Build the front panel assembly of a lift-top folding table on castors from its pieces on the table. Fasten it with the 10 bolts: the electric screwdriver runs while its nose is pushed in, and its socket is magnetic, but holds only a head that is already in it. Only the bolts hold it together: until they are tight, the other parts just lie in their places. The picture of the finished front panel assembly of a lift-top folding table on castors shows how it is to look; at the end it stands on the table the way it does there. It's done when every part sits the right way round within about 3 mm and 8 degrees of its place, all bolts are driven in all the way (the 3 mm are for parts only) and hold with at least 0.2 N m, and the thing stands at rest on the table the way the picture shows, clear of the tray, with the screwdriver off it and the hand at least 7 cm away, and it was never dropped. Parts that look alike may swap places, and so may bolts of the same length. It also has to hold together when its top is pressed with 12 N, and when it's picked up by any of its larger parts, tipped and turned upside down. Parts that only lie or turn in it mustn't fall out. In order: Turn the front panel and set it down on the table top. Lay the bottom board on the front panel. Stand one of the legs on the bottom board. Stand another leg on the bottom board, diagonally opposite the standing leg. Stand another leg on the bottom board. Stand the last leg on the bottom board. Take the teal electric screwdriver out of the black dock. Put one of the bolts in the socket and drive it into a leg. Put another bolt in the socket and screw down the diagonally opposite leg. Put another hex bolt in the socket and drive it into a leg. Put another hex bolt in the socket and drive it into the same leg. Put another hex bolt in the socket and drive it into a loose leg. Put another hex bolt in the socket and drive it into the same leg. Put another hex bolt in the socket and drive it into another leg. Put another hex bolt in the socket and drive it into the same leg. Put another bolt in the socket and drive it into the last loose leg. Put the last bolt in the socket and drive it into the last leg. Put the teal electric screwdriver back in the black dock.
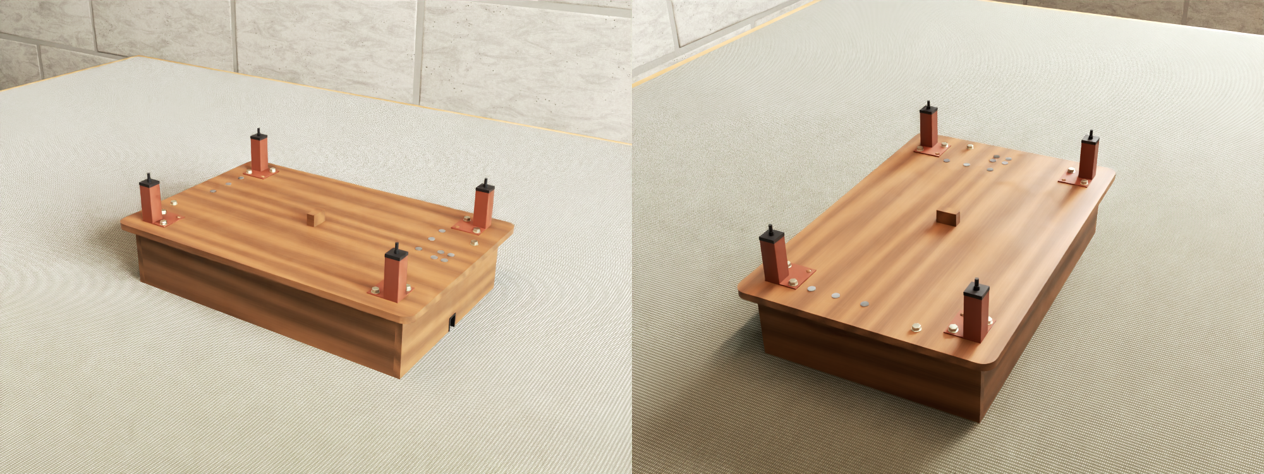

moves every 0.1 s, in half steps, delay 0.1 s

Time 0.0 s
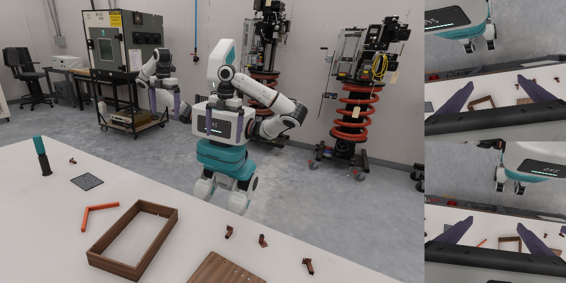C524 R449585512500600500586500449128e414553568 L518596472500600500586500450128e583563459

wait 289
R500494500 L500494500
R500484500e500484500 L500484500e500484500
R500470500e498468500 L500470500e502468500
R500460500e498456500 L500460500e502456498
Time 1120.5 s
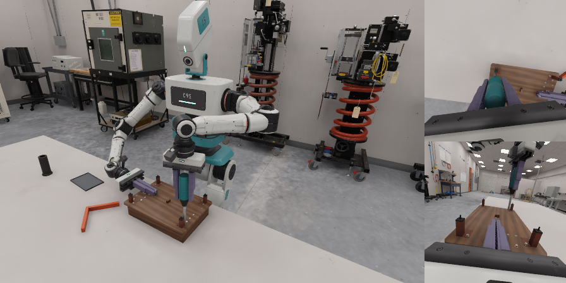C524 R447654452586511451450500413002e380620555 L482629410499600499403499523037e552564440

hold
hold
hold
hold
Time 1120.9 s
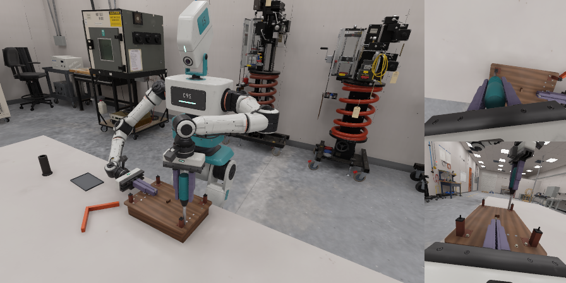C524 R447654452586511451450500413002e380620555 L482629410499600499403499523037e552564440

hold
L500506496
L502502496
L502490500
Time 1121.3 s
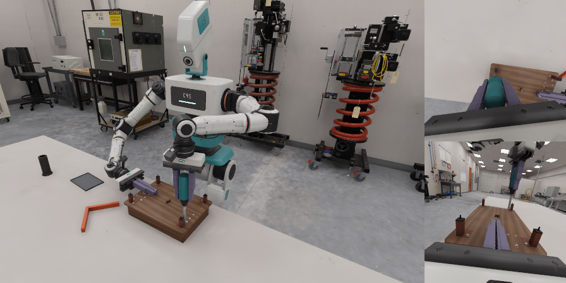C524 R447654452586511451450500413002e380620555 L482628410499600500403499523037e552564440

L500478506
L503462516
L502450526
L491456535
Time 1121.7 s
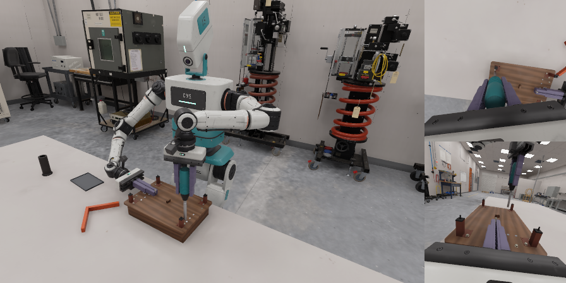C524 R447654452586511451451500413002e380620555 L483623413499600499403499523037e553562441

L476466544
L456476556
L441488565
L434496572e448486496
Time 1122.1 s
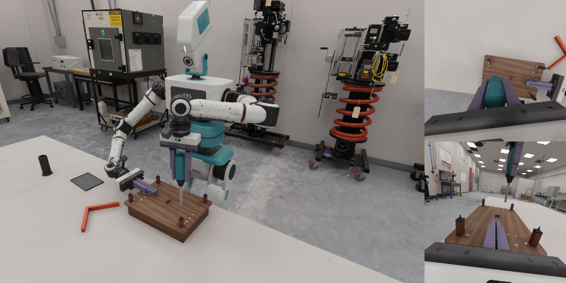C524 R447654452586511451451500413002e380620555 L476616424499600499403499523037e551559441

L430498572
L427496570
L427496568
L431498566
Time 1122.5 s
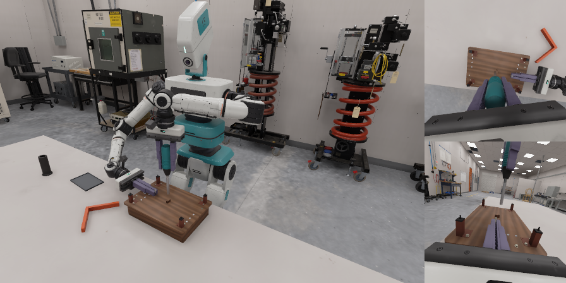C524 R447654452586511451451500413002e380621555 L461615440500600499403500524037e538557440

L437500563
L450506552
L465512535
L481514518
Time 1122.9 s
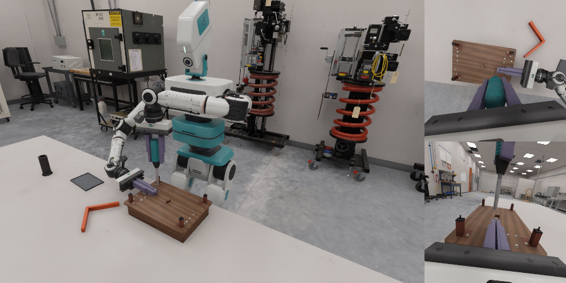C524 R447654452586511451451500413002e380621555 L449616453500600499403500524037e524556442

L492512505
L500508498
hold
hold
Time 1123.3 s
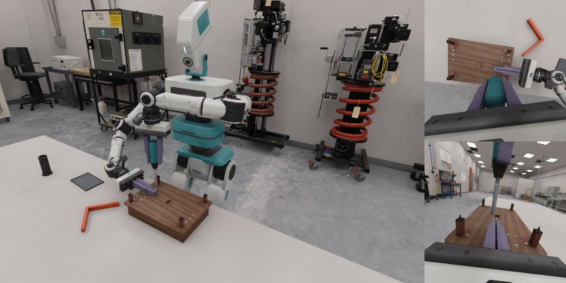C524 R447654452586511451451500413002e380621555 L447619455499600499403499523037e522557442

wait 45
L500500496
L499502492
L497506486
L497508484
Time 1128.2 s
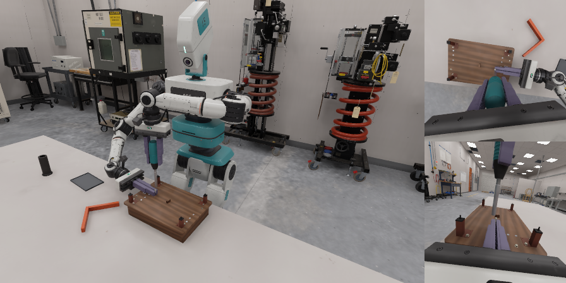C524 R447654452586511451451500413002e380621555 L447619453499600499403499523037e522557442

L497510488
L499508492
L500508496
L500508498
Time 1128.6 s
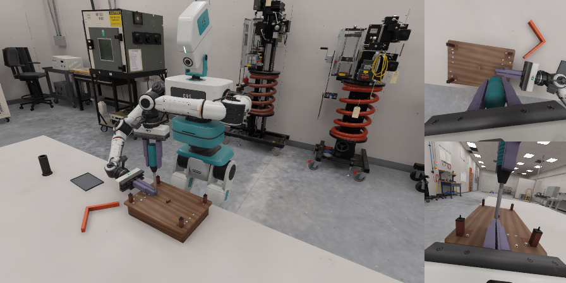C524 R447654452586511451451500413002e380621555 L447621452499600499403499524037e522558442

L500512498
L500514498
L500514498
hold
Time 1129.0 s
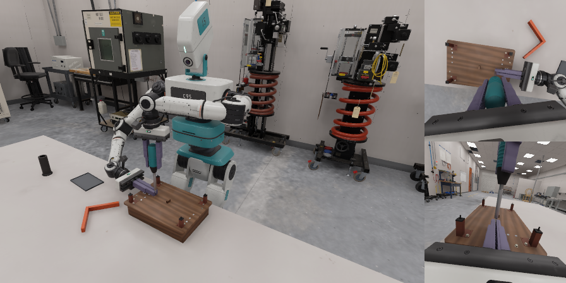C524 R447654452586511451450499413002e380621555 L447622452499600500403499524037e522559442

hold
R498524500504502506504 L500506498
L500502498
L502502498
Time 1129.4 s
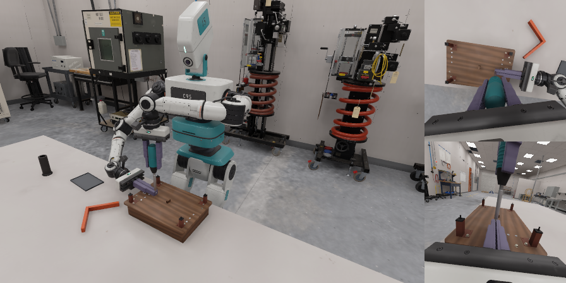C524 R447654452586511450450499413001e380621555 L447622452499600500403499523037e522559442

L502502498
hold
R498524500504500506490
hold
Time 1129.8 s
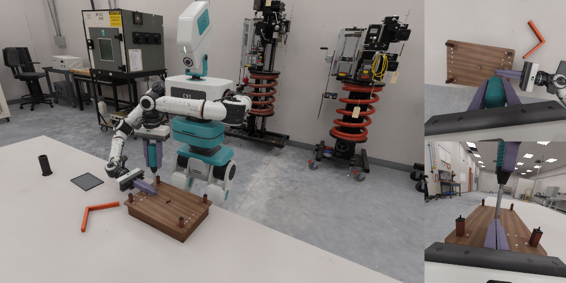C524 R447654452586511450450499413000e380621555 L447621452499600500403499524037e522559442

hold
hold
R498524502504502506504
hold
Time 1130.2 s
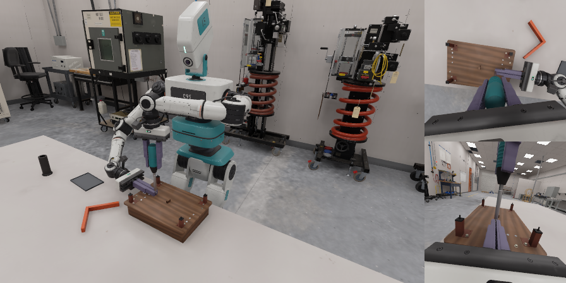C524 R447654452586511451450499413001e380621555 L447622452499600499403499523037e522559442

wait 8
R498526502504500506514
R498526502504500506512
hold
hold
hold
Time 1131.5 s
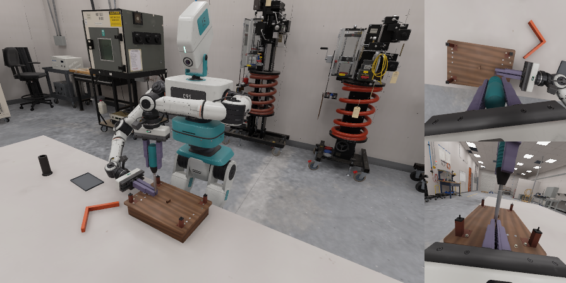C524 R447654452586510450450499414015e380621555 L447622452499600499403500524037e522559442

hold
hold
hold
hold
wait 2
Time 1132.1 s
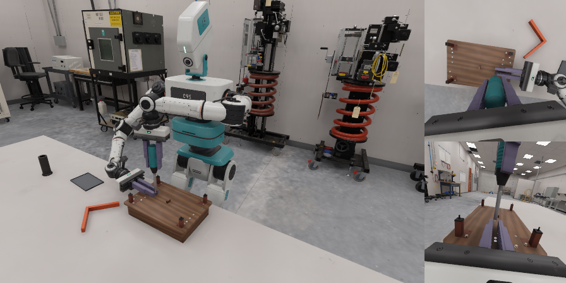C524 R447654452586510450450499413014e380621555 L447622452499600499403499524037e522559442

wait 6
L500494498
L500488500
L500480500
L500476500
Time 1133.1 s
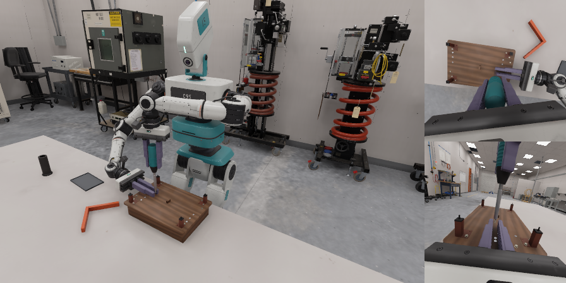C524 R447654452586510450450499413014e380621555 L447621452499600499403499523037e522558442

L498478498
L498486498
L498492498
hold
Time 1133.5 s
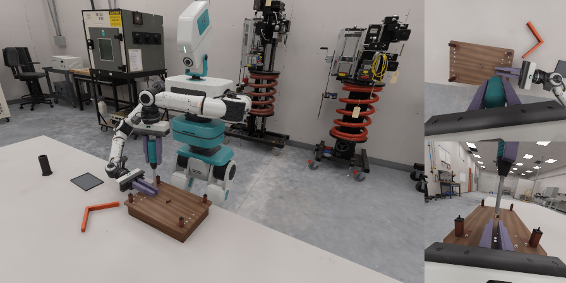C524 R447654452586510450450499413014e380621555 L447617452499600499403499524037e522556442

hold
hold
hold
hold
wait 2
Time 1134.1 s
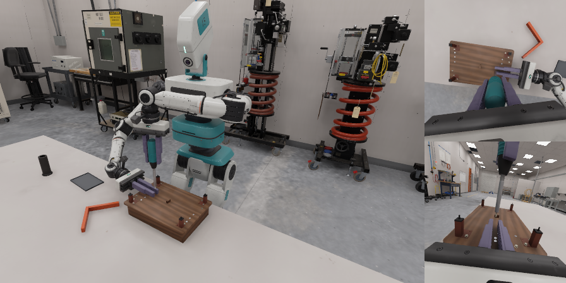C524 R447654452586510450450499413014e380621555 L447617452499600499403499524037e522556442

hold
hold
hold
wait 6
L502500496
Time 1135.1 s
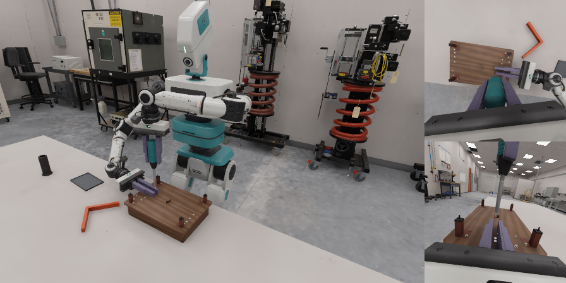C524 R447654452586510450450499413014e380621555 L447617452499600499403499524037e522556442

L505500488
L512500477
L521500462
L528502452
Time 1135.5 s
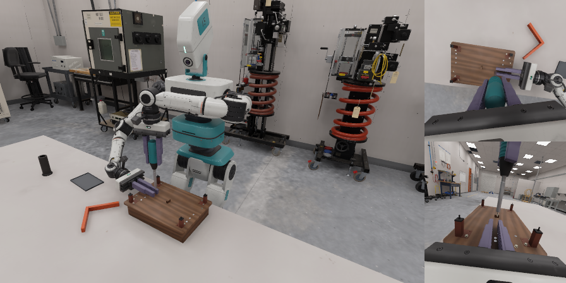C524 R447654452586510450450499413014e380621555 L448617450499600499403499523037e523556442

L532502445
L533502443
L533502443
L533502443
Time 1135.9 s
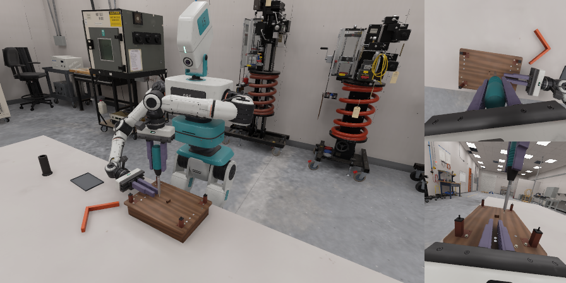C524 R447654452586510450450499413014e380621555 L455617438499600500403499524037e530558441

L535502443
L537504443
L537504443
L535504443
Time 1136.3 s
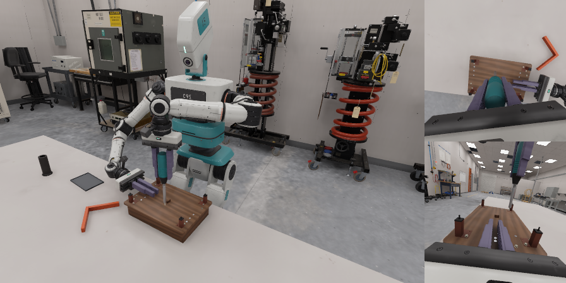C524 R447654452586510450450499413014e380621555 L463618426499600500403499524037e537559440

L535504443
L534506449e520498500
L529508460
L526510470
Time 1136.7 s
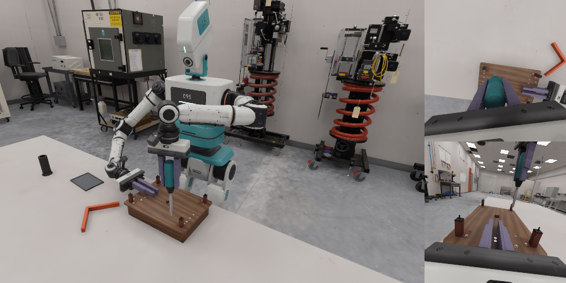C524 R447654452586510450450499413014e380621555 L471620413499600500403499524037e543560440

L522514478
L517512485
L511510491
L506506496
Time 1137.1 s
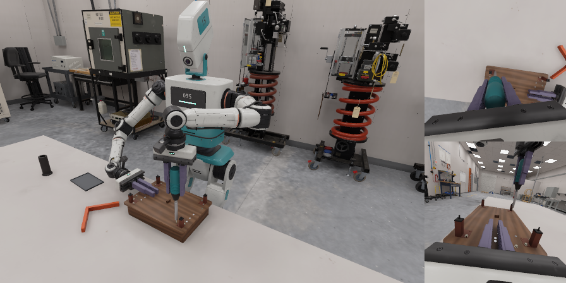C524 R447654452586510450450499413014e380621555 L476622409499600499403499523037e545561440

hold
hold
L500498500
hold
hold
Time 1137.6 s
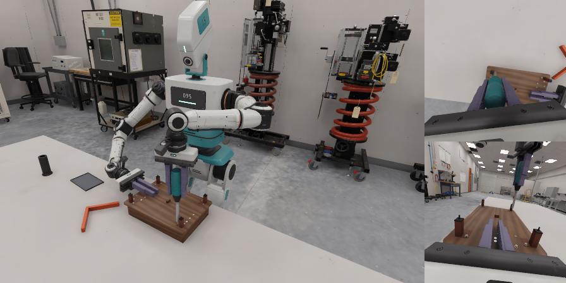C524 R447654452586510450450499413014e380621555 L476623409499600499403499524037e546561440

hold
hold
hold
hold
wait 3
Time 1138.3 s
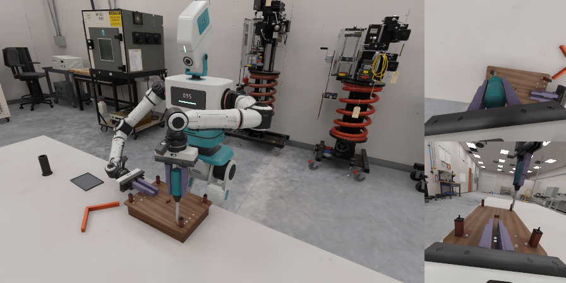C524 R447654452586510450450499413014e380621555 L477623409499600499403499523037e546561440

hold
hold
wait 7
L500502498
L500504498
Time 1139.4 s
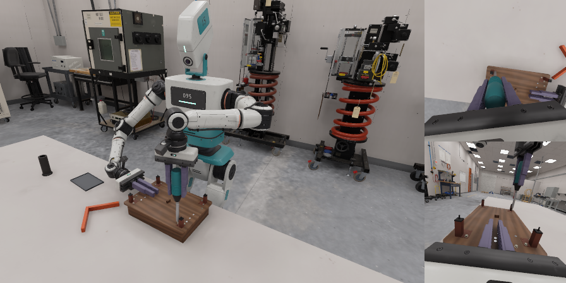C524 R447654452586510450450499413014e380621555 L477623409499600499403499524037e546561440

L500506498
L498506500
L498506500
hold
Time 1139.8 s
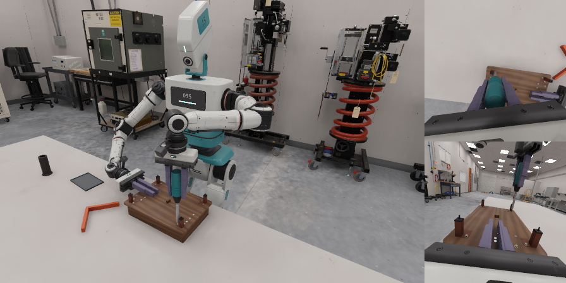C524 R447654452586510450450499413014e380621555 L476625409499600499403499523037e546562440

L500502498
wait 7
L498502496
hold
L498500494
